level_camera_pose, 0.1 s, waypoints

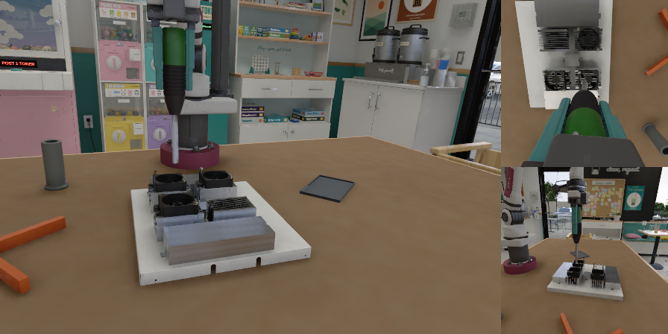R -128 48 606, 0 100 -1, -97 0 -24, 37. Camera 298, 2 30 95, 100 -5 0
R468512402500600499403500476037

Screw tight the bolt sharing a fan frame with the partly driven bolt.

R462512405500600500403500476027
